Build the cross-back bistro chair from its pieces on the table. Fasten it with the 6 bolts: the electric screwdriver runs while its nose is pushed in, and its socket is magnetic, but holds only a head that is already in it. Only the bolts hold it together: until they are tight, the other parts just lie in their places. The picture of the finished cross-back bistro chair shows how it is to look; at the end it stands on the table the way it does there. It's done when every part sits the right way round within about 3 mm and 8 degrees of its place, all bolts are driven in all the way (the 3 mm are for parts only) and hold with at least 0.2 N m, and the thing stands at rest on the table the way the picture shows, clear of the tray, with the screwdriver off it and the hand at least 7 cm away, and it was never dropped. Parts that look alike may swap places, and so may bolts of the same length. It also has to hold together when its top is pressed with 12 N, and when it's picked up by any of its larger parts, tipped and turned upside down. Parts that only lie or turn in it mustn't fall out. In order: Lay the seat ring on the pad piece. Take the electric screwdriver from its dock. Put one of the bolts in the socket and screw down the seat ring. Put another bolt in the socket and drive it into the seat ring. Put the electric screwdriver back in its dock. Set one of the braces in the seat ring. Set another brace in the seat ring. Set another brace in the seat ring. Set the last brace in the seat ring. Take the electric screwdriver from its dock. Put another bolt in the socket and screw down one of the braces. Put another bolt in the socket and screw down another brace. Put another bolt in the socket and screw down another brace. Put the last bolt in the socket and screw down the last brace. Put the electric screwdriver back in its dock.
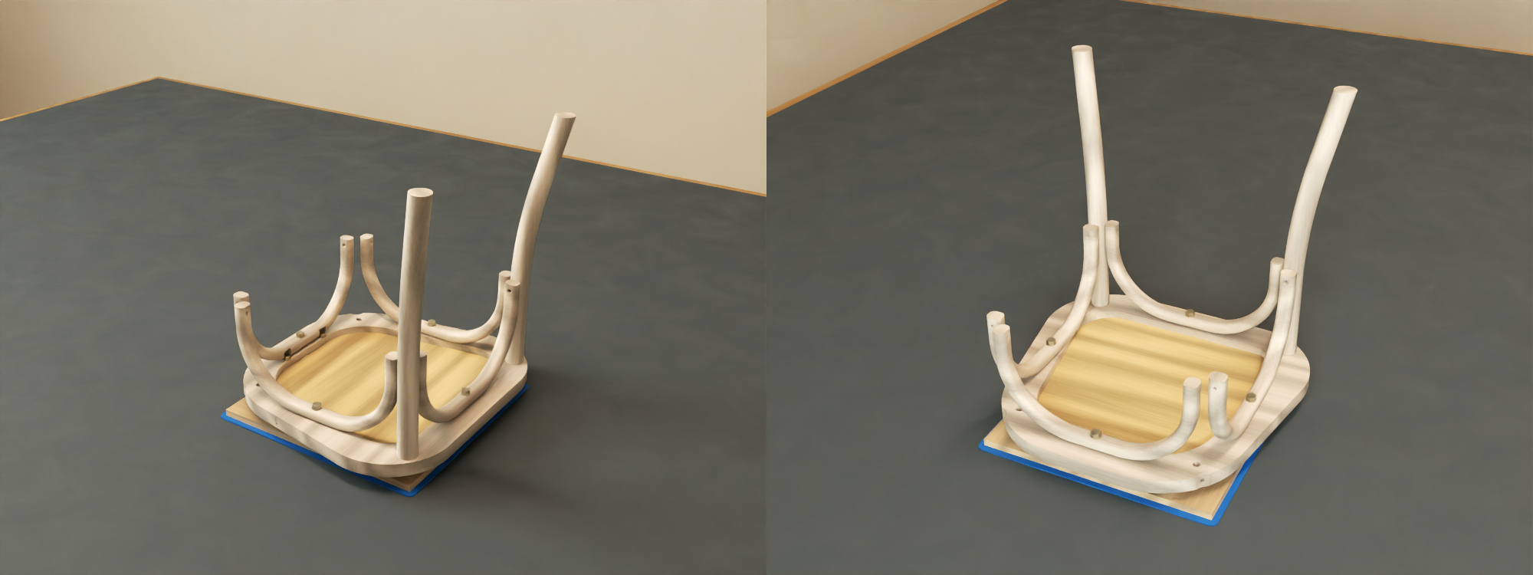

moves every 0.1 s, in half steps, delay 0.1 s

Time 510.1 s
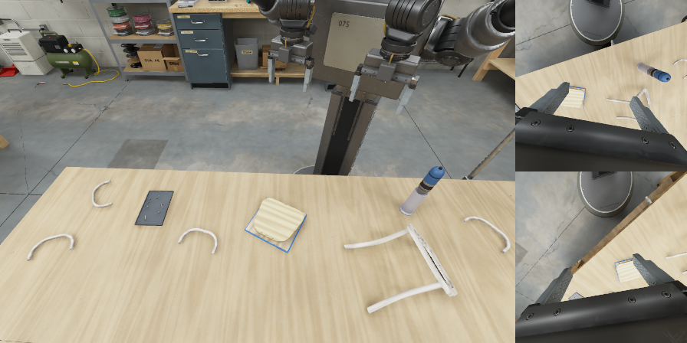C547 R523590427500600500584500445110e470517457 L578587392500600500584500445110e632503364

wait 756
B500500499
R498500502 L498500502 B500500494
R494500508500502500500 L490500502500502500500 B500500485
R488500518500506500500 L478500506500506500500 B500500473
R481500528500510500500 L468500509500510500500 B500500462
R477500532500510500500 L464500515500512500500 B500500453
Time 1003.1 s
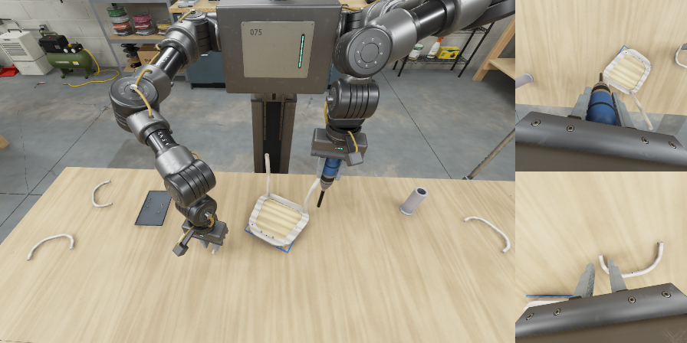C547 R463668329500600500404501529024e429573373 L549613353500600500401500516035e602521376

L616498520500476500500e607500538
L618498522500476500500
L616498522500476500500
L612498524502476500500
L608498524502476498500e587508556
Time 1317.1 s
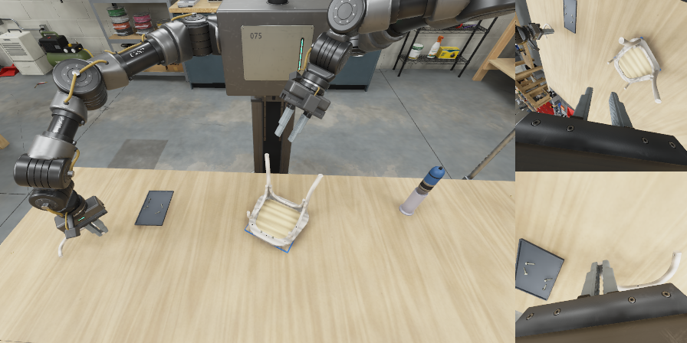C547 R379665344509599505429510431007e385567396 L516597371454580462586551503031e602520378

R607452536509460470500
R609452534507462470500
R607454536505462468500
R607454536503460466500
R607454536503460464500
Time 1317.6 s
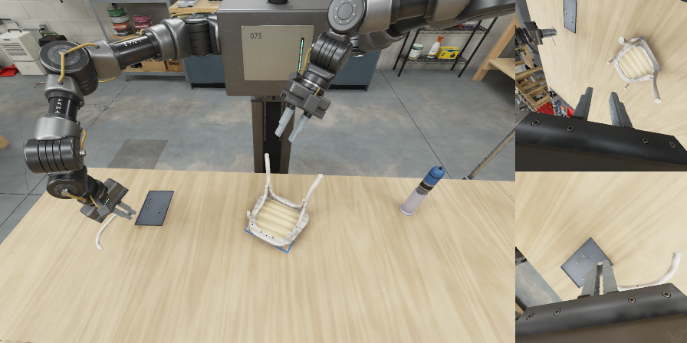C547 R404654352530594516459527413007e382560398 L516597371454580462586551503031e602520378

R609452534501462464500 L496502498
R611450532499464462500 L488510492504498502500
R611450532495464462500 L474522481510496504500
R605452532495466464500 L455540471518494508500
R603452532493468464500 L439554459522492510500
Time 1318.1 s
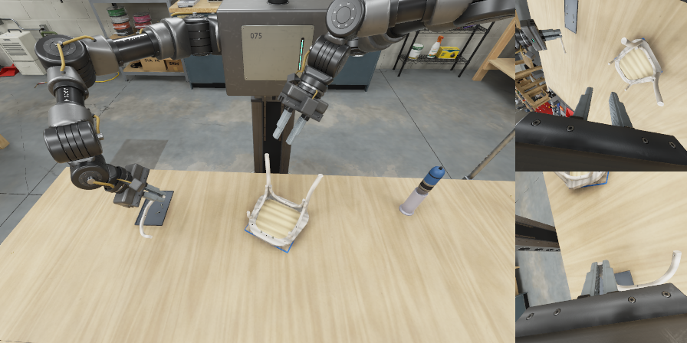C547 R431642361549583527498532405007e382558399 L513599369453581465585552507031e600525375

R607448532493468460500 L427564449528490513500
R609446534491470458500 L421564446528490513500e461582465
R611446536489470458500 L423564450528490513500
R609448536489472460500 L427562455528490513500
R597452534489476462500 L433560453528488511500
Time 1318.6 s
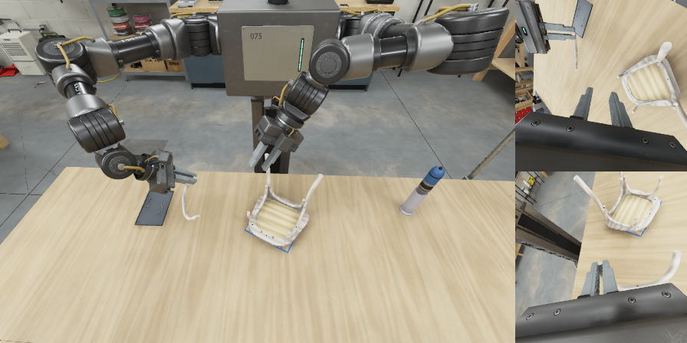C547 R456630369565567535531519407007e382561399 L495615357448583480579556526031e590545367

R583462528491482466500 L441554455524490508500
R560474519493488474500 L457540465516494506500
R540482511494492484500 L472524479510496504500
R520490506 L488510492
R510494504498498496500
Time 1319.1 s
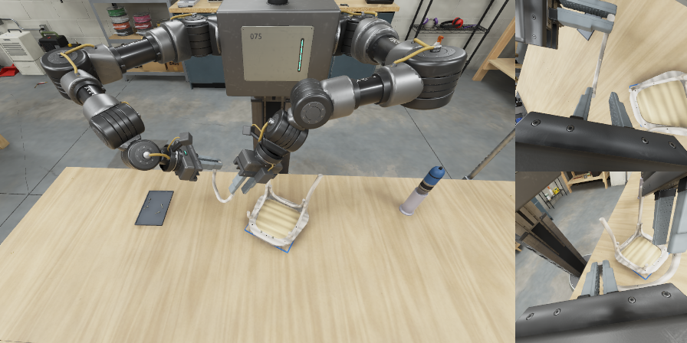C547 R472623374573556540544506410008e382565398 L484625348445583490574555539031e583555364

L498500500500500502500
hold
hold
L498502500
hold
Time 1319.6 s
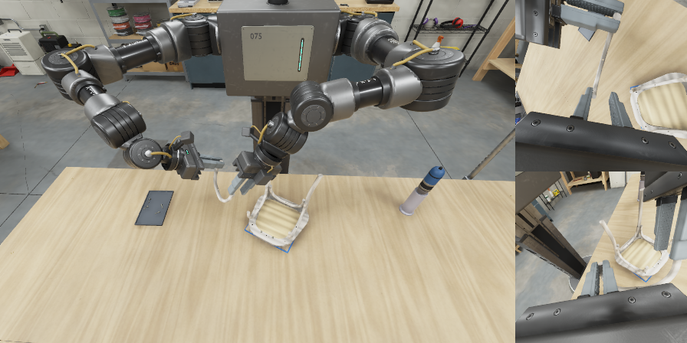C547 R472622374574555540544506410008e382565398 L484625348444582490573555540031e583555364

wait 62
L498502500
L494504500500502500500
L488508500502504500500
L478516500504508500500
L470524501506512500500
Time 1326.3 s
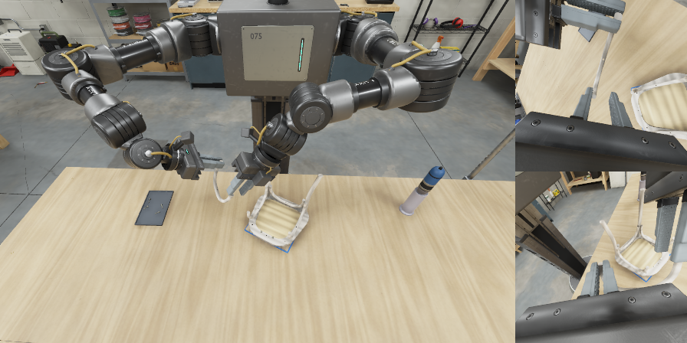C547 R472622374573555540544506410009e382565398 L482626348443582492574555538031e582556364

L466526501506514502500
L468526503506512502500
L476520500
L484516500502504500500
L490512500
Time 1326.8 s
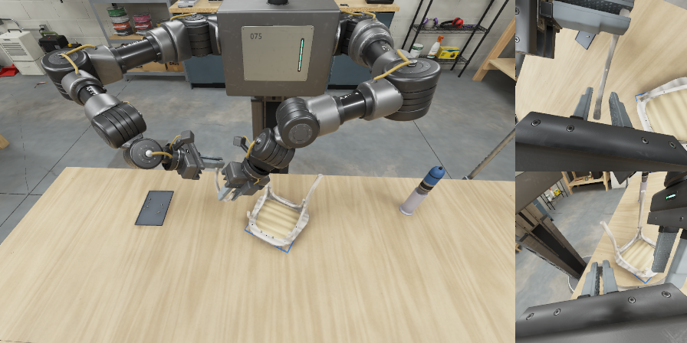C547 R472622374574555540545504411007e382565398 L476631348442582500576554535031e575560364

L494508500
L496504500
hold
hold
L500500502500500500469
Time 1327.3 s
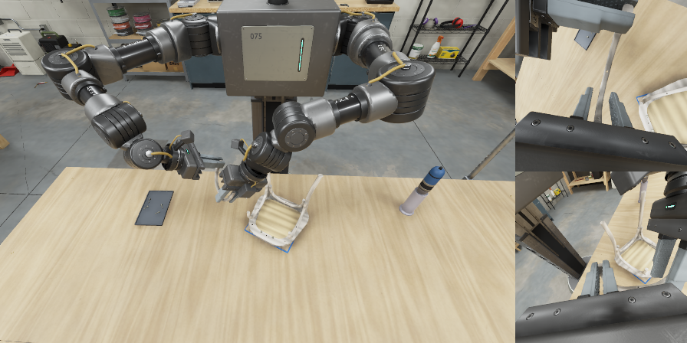C547 R472622374574555540545504411007e382565398 L475633348442582500577554534031e574561364

hold
hold
hold
hold
hold
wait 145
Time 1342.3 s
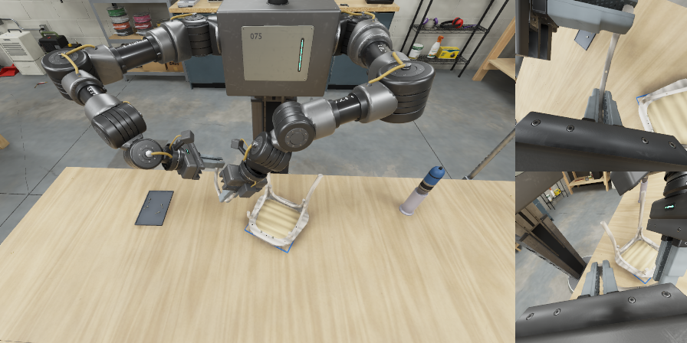C547 R472622374574555540545504411007e382565398 L475633348442582500577554534009e574561364

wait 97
R500500500500500500523
hold
hold
hold
R498498498
R494494494 L498500500
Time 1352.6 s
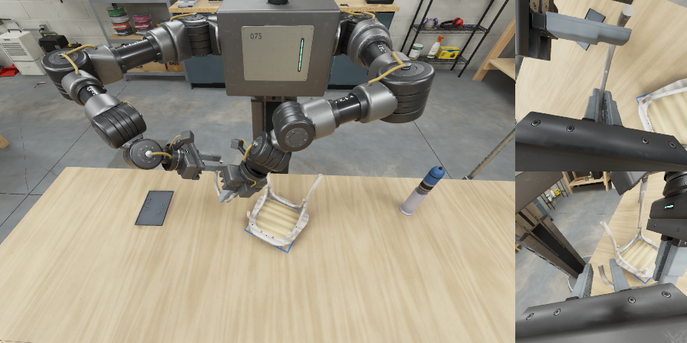C547 R472622374574555540545504411030e382565398 L475633348442582500577554534009e573561364

R484494490500500502500 L498502502
R466498485498500508500 L500502500
R446512485494502516500 L512506498504496496500
R428534487490502524500 L532516491510488490500
R416556492487502534500 L554528483518478482500
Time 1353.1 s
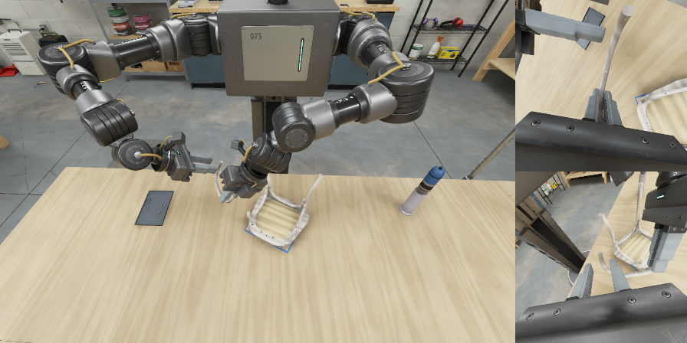C547 R463624371569562537544505410030e381561399 L477634348444583500577551538009e574561364

R408574494483504540500 L577538473525468472500
R402582494481504544500 L593546466529460467500
R398584492481506544500 L603550464527454463500
R396584488481506546479 L605552464525452460500
R398584486481506546500 L599548466521454460500
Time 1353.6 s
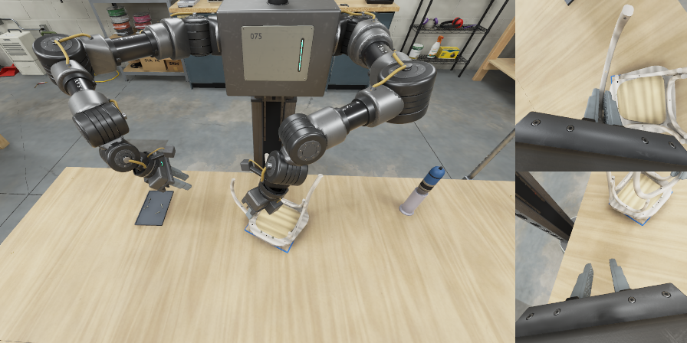C547 R439643369544587524538506408030e378559403 L499645340467594505568519571009e574562364

R400582484481506544500 L587542472517460466500
R402580486479506542500 L568538477513468472500
R408576488479506540500 L544534487506478482500
R410572490479506540500e496516504 L522530494
R418560490483506536500 L510530500500496496500
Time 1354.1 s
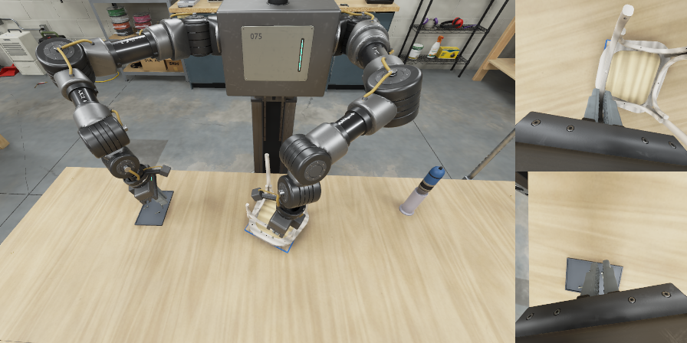C547 R416662365513599508532503405009e377563404 L513654335485598509550500586009e570564364

R440546493485504526500 L504534500
R466530495492502516500 L500540500
R486514498 L500536498
R496504498498500504500 L498530500
R502500500 L498522500
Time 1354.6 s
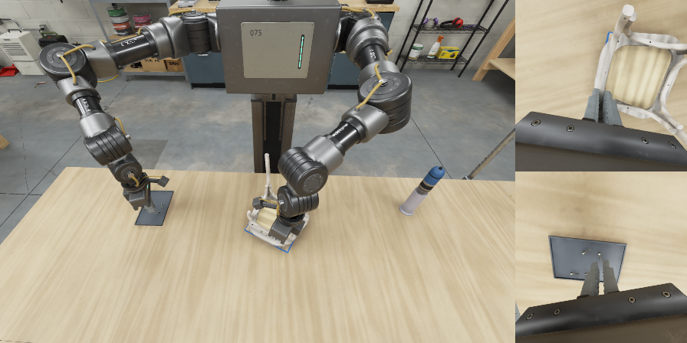C547 R407669364500600501530501405009e377565404 L514663335486599509550500587009e568570365

L498512500
L500506500
hold
hold
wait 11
L500500500
